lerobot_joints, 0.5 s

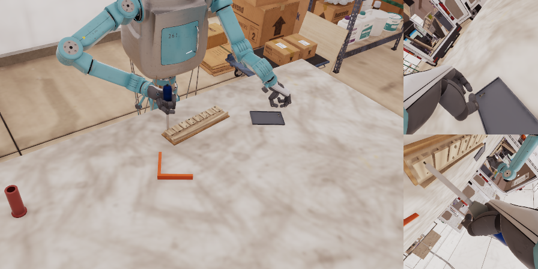R joints 53 73 -87 126 -62 -49 35, 518 -283 168, 94 -33 -2, 33 94 3, 0, tips 36 63 103, 19 35 71, 5 34 71. L joints 49 7 -27 75 -15 -103 77, 605 243 43, 0 0 -100, -47 -88 0, 0, tips 18 -36 106, 18 -59 108, 6 -43 74. Torso joints 257. Base. Camera 1548 -922 1060, -61 47 -64, 57 82 6
{"right_j1.pos": 53.2, "right_j2.pos": 73.3, "right_j3.pos": -87.3, "right_j4.pos": 126.2, "right_j5.pos": -61.6, "right_j6.pos": -48.9, "right_j7.pos": 35.5, "right_grip.pos": 0, "right_thumb_x.pos": 35.8, "right_thumb_y.pos": 62.7, "right_thumb_z.pos": 103.1, "right_index_x.pos": 19.4, "right_index_y.pos": 35.1, "right_index_z.pos": 71.3, "right_middle_x.pos": 5.4, "right_middle_y.pos": 33.9, "right_middle_z.pos": 70.7, "left_j1.pos": 49.1, "left_j2.pos": 7.1, "left_j3.pos": -27.3, "left_j4.pos": 75.2, "left_j5.pos": -14.8, "left_j6.pos": -102.6, "left_j7.pos": 77.0, "left_grip.pos": 0, "left_thumb_x.pos": 17.5, "left_thumb_y.pos": -35.5, "left_thumb_z.pos": 106.2, "left_index_x.pos": 18.5, "left_index_y.pos": -58.6, "left_index_z.pos": 107.8, "left_middle_x.pos": 6.4, "left_middle_y.pos": -43.2, "left_middle_z.pos": 74.1, "t1.pos": 257.0, "forward.pos": 0.0, "left.pos": 0.0, "turn_left.pos": 0.0}

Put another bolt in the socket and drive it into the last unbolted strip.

{"right_j1.pos": 54.8, "right_j2.pos": 72.6, "right_j3.pos": -90.2, "right_j4.pos": 125.1, "right_j5.pos": -62.6, "right_j6.pos": -49.7, "right_j7.pos": 36.6, "right_grip.pos": 0, "right_thumb_x.pos": 34.5, "right_thumb_y.pos": 65.6, "right_thumb_z.pos": 102.0, "right_index_x.pos": 22.4, "right_index_y.pos": 46.1, "right_index_z.pos": 56.3, "right_middle_x.pos": 5.9, "right_middle_y.pos": 43.9, "right_middle_z.pos": 57.6, "left_j1.pos": 49.0, "left_j2.pos": 7.0, "left_j3.pos": -27.3, "left_j4.pos": 74.7, "left_j5.pos": -14.8, "left_j6.pos": -102.1, "left_j7.pos": 77.1, "left_grip.pos": 0, "left_thumb_x.pos": 18.0, "left_thumb_y.pos": -35.8, "left_thumb_z.pos": 106.2, "left_index_x.pos": 18.4, "left_index_y.pos": -58.5, "left_index_z.pos": 107.8, "left_middle_x.pos": 6.4, "left_middle_y.pos": -43.3, "left_middle_z.pos": 73.9, "t1.pos": 258.9, "forward.pos": 0.0, "left.pos": 0.0, "turn_left.pos": 0.0}
